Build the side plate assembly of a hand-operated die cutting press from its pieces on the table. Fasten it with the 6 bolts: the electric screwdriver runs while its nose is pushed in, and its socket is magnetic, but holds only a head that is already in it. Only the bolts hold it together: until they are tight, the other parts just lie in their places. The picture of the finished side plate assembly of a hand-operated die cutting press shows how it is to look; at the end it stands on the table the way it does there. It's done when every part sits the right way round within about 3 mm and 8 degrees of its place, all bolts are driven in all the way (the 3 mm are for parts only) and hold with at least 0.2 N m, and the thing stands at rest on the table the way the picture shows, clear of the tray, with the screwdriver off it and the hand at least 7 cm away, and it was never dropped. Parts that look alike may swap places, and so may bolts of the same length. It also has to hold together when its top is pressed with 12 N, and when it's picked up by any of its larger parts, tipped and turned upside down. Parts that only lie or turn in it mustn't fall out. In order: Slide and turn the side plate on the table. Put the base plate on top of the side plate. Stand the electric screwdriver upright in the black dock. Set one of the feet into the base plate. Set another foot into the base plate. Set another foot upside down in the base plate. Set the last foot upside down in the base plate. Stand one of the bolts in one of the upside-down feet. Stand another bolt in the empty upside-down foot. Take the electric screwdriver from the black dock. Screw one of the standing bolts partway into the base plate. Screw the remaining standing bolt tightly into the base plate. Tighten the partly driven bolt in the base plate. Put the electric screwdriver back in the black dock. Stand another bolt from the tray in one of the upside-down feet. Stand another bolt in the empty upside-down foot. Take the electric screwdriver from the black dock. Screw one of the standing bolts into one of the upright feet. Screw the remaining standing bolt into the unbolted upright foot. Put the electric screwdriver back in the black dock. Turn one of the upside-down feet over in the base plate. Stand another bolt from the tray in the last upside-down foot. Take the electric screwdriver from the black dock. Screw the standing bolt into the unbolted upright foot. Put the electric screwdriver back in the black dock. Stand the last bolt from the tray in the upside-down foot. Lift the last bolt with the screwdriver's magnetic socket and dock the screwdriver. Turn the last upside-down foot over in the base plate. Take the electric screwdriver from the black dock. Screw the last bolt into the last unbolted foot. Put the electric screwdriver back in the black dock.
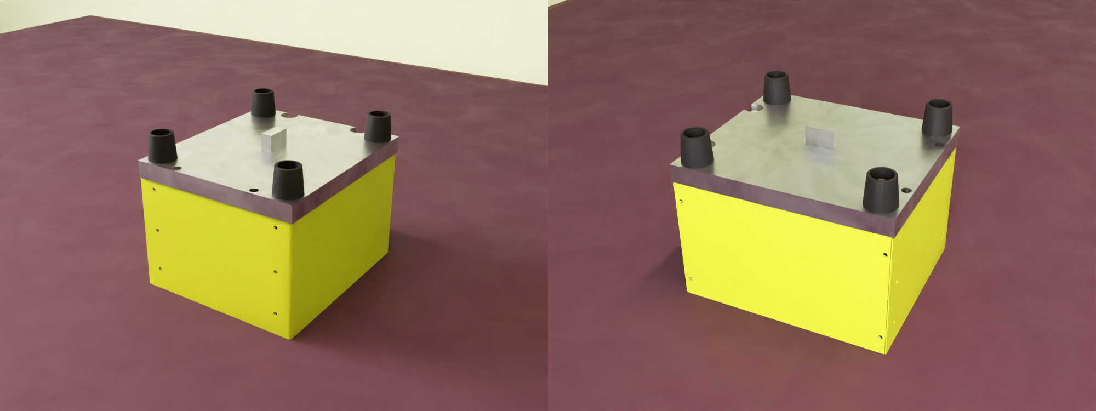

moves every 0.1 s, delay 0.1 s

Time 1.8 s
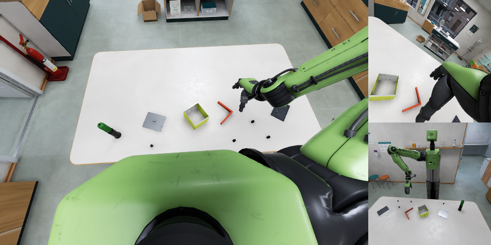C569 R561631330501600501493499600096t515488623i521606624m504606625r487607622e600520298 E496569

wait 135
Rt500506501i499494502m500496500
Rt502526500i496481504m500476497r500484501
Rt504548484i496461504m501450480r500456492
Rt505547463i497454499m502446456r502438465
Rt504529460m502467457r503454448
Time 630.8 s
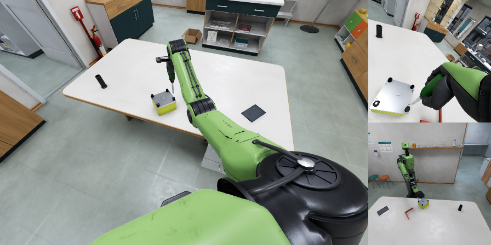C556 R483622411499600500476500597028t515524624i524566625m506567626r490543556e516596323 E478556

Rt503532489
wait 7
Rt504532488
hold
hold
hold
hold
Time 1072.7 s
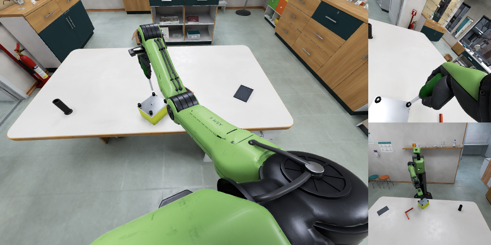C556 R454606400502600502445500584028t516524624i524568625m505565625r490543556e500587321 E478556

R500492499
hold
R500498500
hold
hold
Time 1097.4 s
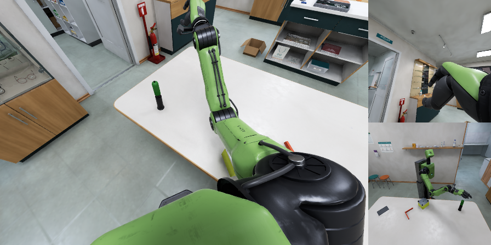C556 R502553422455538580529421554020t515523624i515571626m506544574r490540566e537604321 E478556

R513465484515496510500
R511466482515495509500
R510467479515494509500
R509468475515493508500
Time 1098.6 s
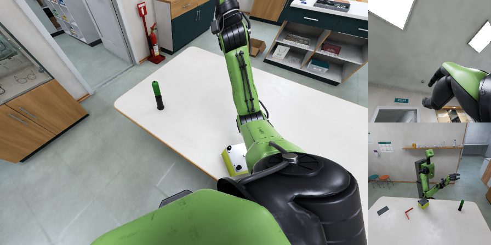C556 R509511386424473559544412516020t515523624i515571626m506544574r490540566e561603317 E478556

R498486461511486500500
R497490464509487500500
R497495477506491500500
R499498491
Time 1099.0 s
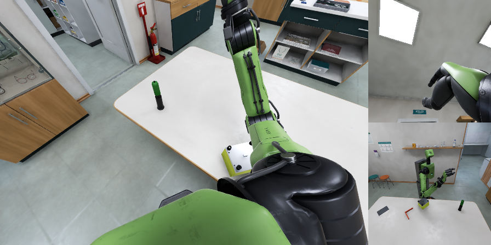C556 R508506370414465539542410512020t515523624i515571626m506544574r490540566e569602315 E478556

hold
R500500500500500500500
hold
hold
R500499496501498500500
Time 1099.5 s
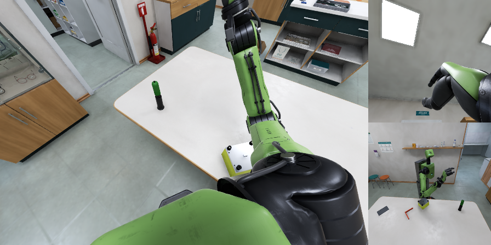C556 R508506369414465537541410512020t515523624i515571626m506544574r490540566e569602315 E478556

R501498492503496499500
R501497489503495499500
R500498488503495499500
R499499491
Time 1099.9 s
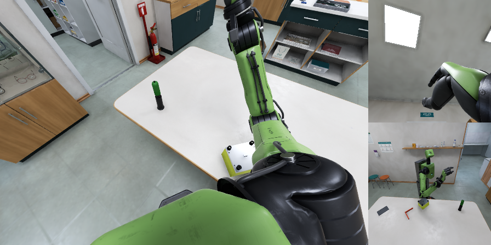C556 R508505365412465531540409511020t515523624i515571626m506544574r490540566e571601315 E478556

hold
hold
hold
R500500500
B497500500
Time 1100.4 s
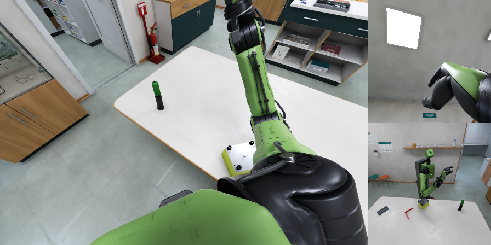C556 R508505363411465529539409510020t515523624i515571626m506544574r490540566e572600314 E478556

B491500501
R500500498 B482500503
R500499496 B472500504
R499499495 B463500505
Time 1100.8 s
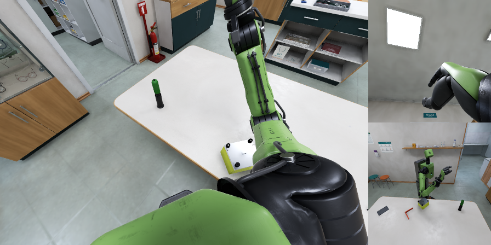C557 R508505363411465529539409510020t515523624i515571626m506544574r490540566e572600315 E478556

R499500496500499501500 B455500506
B448500508
R499500498 B442499508
B437499509
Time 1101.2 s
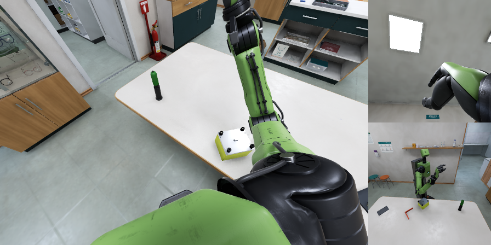C556 R507505363411464528540409511020t515523624i515571626m506544574r490540566e571601317 E478556

B433499508
B430499508
R500500499 B429499509
B430499508
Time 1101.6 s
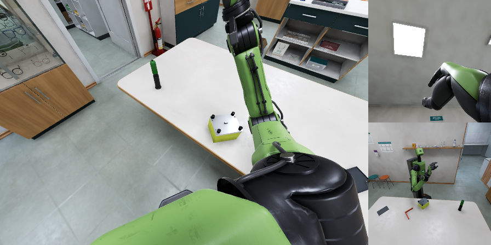C556 R507505363411464528540409511020t515523624i515571626m506544574r490540566e570601318 E478556

B431500508
B434500508
B438499509
B443499509
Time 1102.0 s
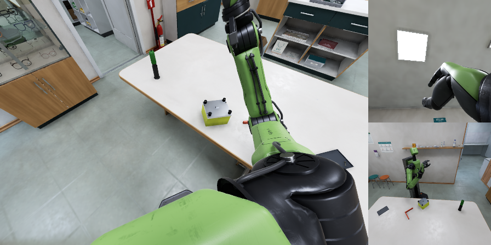C556 R507505363411464528540409511020t515523624i515571626m506544574r490540566e570601318 E478556

B449500506
R501500502 B456500504
B465500504
B474500504
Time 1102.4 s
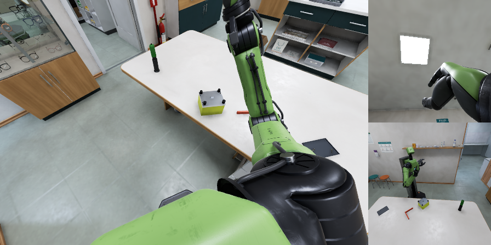C556 R507505363411464528540409511020t515523624i515571626m506544574r490540566e571601317 E478556

R499501504 B482500502
R500500504
R501500502500501499500
R500500503
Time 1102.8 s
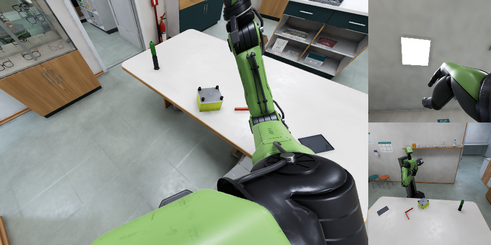C556 R508504363411464528540409511020t515523624i515571626m506544574r490540566e572601315 E478556

hold
R500499499
hold
hold
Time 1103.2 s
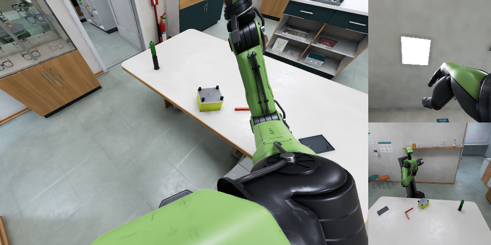C556 R508504363411465529539409510020t515523624i515571626m506544574r490540566e572600315 E478556

hold
hold
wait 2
R500503503499500500500
R501508508497499500500
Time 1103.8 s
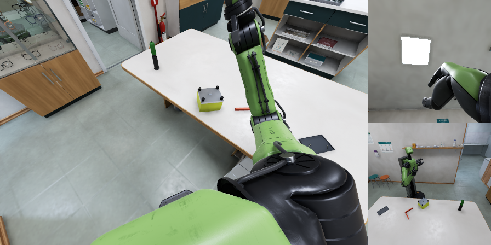C556 R508505363411465529539409510020t515523624i515571626m506544574r490540566e572600315 E478556

R502517515494498500500
R504525523491498500500
R507533529488497500500
R509539531486497500500
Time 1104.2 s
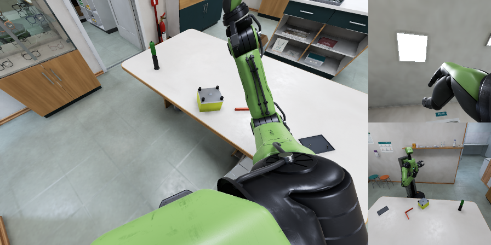C556 R509511369410468530539410519020t515523624i515571626m506544574r490540566e573602313 E478556

R511543532486497500500
R512544530487498500500
R512544527487498500500
R511545523486498501500
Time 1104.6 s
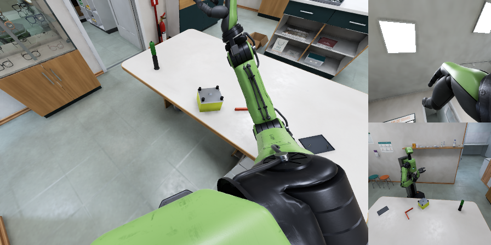C556 R513529383409474532538416538020t515523624i515571626m506544574r490540566e576605308 E478556

R511546520486498501500
R512547517487498501500
R513548516487498501500
R514549515487499501500
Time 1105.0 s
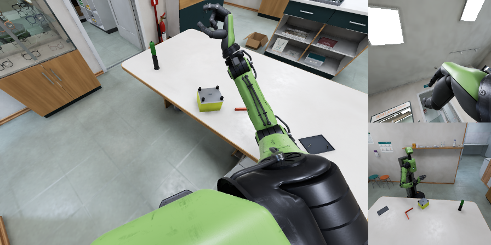C556 R518549392408479533537426555020t515523624i515571626m506544574r490540566e578609303 E478556

R515550512487499501500
R517550508487499501500
R518549506487499501500
R519549505487500502500
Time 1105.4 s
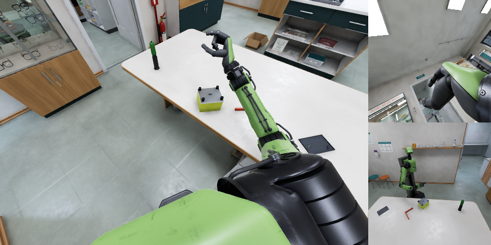C556 R525571397408483535538438569020t515523624i515571626m506544574r490540566e581611297 E478556

R520548505487500502500
R522546503488500502500
R524545501488501502500
R524545498488501502500
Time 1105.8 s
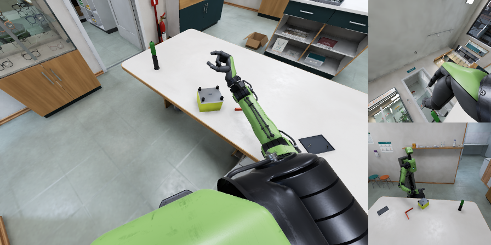C556 R534592400408487538539454579020t515523624i515571626m506544574r490540566e583613292 E478556

R522545495488501502500
R521545492488501502500
R522545490488501501500
R523544488488501501500
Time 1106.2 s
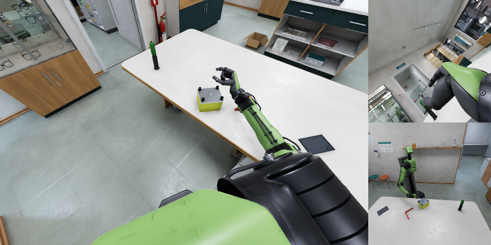C556 R544612398409491541541470586020t515523624i515571626m506544574r490540566e586614287 E478556

R525543487488502502500
R526543485488502502500
R525541484489502502500
R523537483489502502500
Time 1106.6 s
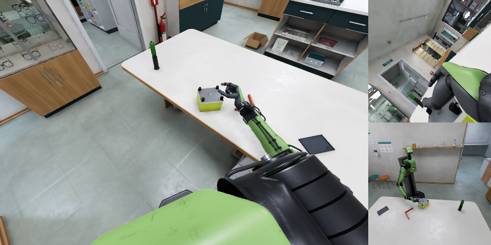C556 R554631393410497544544487589020t515523624i515571626m506544574r490540566e588615282 E478556

R518529485491502502500
R514519489494501501500
R508510494
R503504498499500500500
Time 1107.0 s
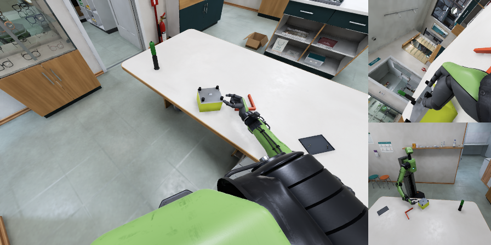C556 R563644387411500546546499589020t515523624i515571626m506544574r490540566e590615278 E478556

hold
hold
hold
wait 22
R499500501500501500500
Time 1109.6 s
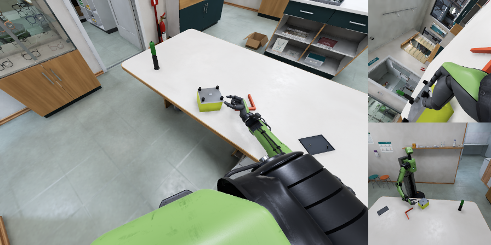C556 R564645386411500546546500589020t515523624i515571626m506544574r490540566e590615277 E478556

R496500503
R494501505500502500500
R492501506500502500500
R492501506500502499500
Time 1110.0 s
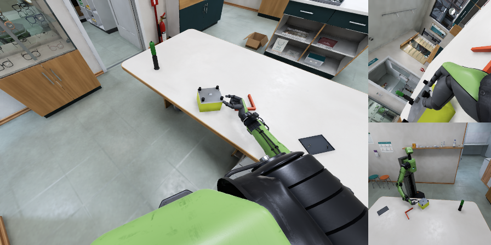C556 R562645388412500548548500588020t515523624i515571626m506544574r490540566e589616278 E478556

R493500506500502499500
R494501505
R495501503500501500500
R496501502
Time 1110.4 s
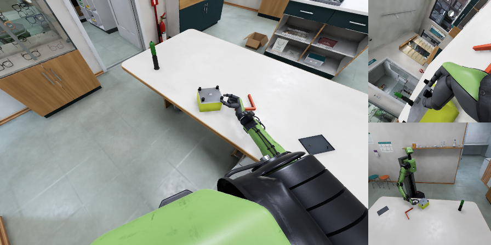C556 R559646390414501550550500586020t515523624i515571626m506544574r490540566e587618279 E478556

R497501501500501500500
R498501501
R499501500
hold
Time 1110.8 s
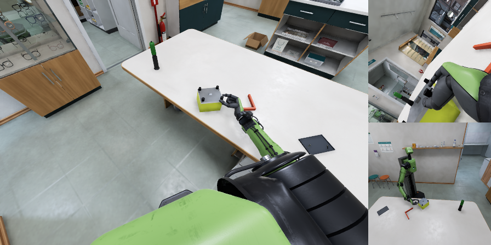C556 R558646391414501551551500586020t515523624i515571626m506544574r490540566e585618279 E478556

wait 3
Rt500504501i499495500
hold
Rt500505500i500494500
Rt500506500i501494500
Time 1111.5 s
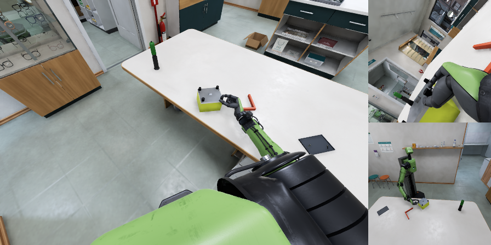C556 R558646391414501551551500586014t515526625i515567626m506544574r490540566e585618279 E478556

Rt500505500i501494500
Rt500504500i500494500
Rt500505500i500494500
Rt500502499i500497499
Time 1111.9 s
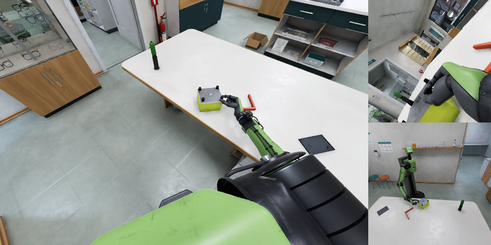C556 R558646391414501551551500586007t515531625i515561626m506544574r490540566e585618279 E478556

Rt500506498i501494498m500500499r500500499
Rt501510497i502491497m500500497r500500497
hold
Ri501491497m500500497r500500497
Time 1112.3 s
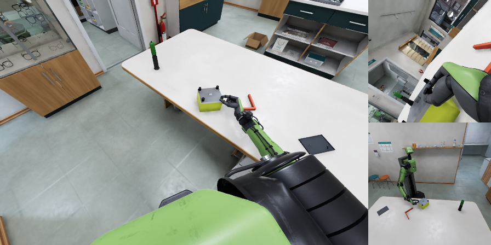C556 R558646391414501551551500586005t515532624i516560626m506544572r490540564e585618279 E478556

Rm500500497r500500497
Rm500500497r500500497
Rm500500497r500500497
Rm500500497r500501497
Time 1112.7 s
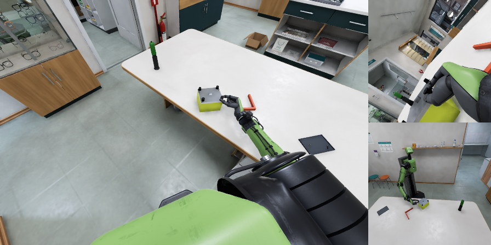C556 R558646391414501551551500586005t515532624i516559626m506544569r490540561e585618279 E478556

R500499500m500500497
R500497500m500500497r500501498
R500493500500499499500m500500497r500501498
R501489500501498497500
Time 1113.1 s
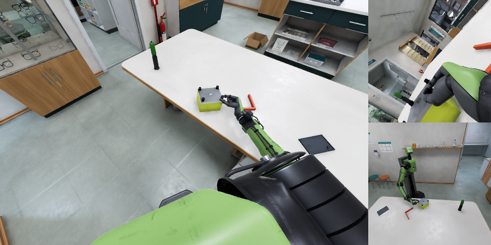C556 R558645391414501551551500586005t515532624i516559626m507544565r490541558e586618279 E478556

R500487500503498494500m500501498r500501499
R500489500504498490500r500501499
R499491500506498487500
R499493500507498485500
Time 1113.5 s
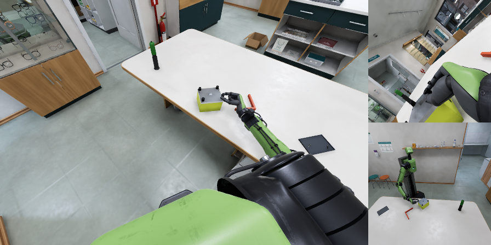C556 R558641391413508549548490587006t515532624i516559626m507545563r490543556e589616279 E478556

R499495500508499484500
R500496500508499484500
R500496500508499484500
R500496499508499484500
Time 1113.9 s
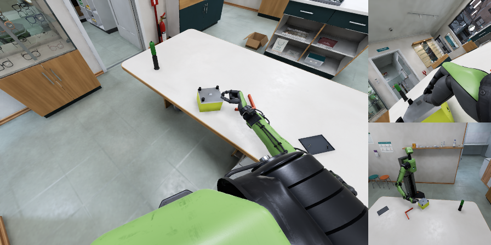C556 R558639391416523549541470586006t515532624i516559626m507545563r490543556e592613279 E478556

R499496499508498484500
R499496499508498484500
R499495500508498484500
R499496500508498484500
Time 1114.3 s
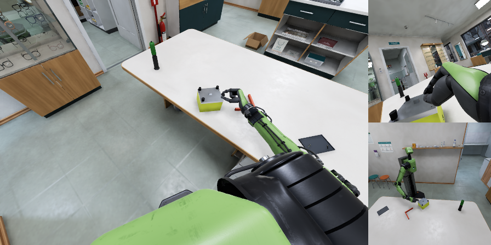C556 R558638390422537551530451582006t515532624i516559626m507545563r490543556e594611279 E478556

R499496499508498484500
R499496499508498484500
R499497499509498484500
R498498499509498484500
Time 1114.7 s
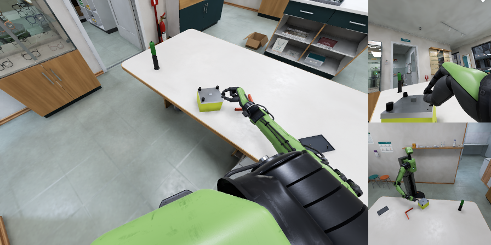C556 R558637390431548554514436575006t515532624i516559626m507545563r490543556e596609279 E478556

R498498499509498484500
R498498499509498484500
R498498499509498485500
R498498499509498485500
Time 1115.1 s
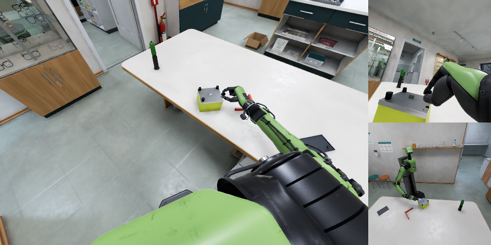C556 R558637390442556559496425566006t515532624i516559626m507545563r490543556e598608278 E478556

R498499499509499484500
R498500499509499484500
R498500498509499485500
R498500498509498485500
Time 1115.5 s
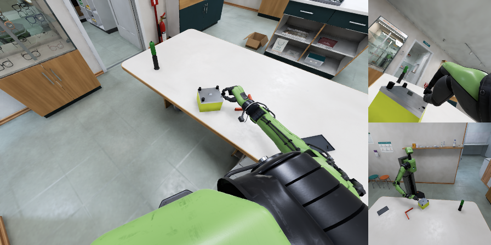C556 R557636390454559566476420555006t515532624i516559626m507545563r490543556e599607278 E478556

R498500498509498485500
R497500498509498485500
R498500499510499485500
R499501499510499485500
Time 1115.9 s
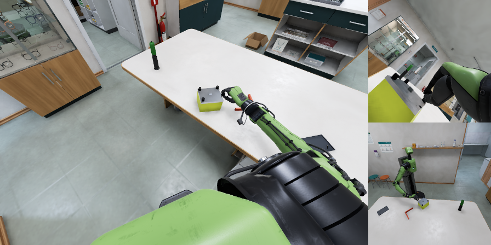C556 R557637390466559573457421543006t515532624i516559626m507545563r490543556e599606277 E478556

R499501499510499485500
R499501499510499485500
R498500499510499485500
R497501498509499485500
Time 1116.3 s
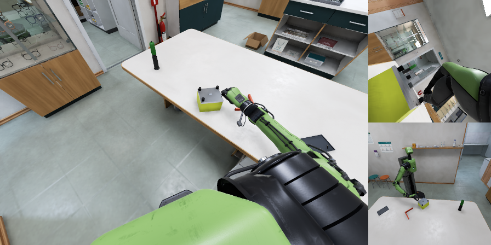C556 R557637390478553582439427531006t515532624i516559626m507545563r490543556e599607277 E478556

R498502498509500485500
R498502499510500485500
R498502499510499485500
R498502499510500485500
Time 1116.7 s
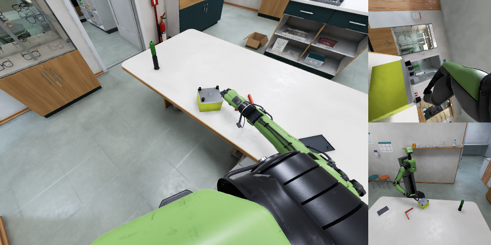C556 R556637390488545589424439521006t515532624i516559626m507545563r490543556e599607276 E478556

R499502499510500485500
R499503499510500485500
R499504499510500485500
R498504499510501485500
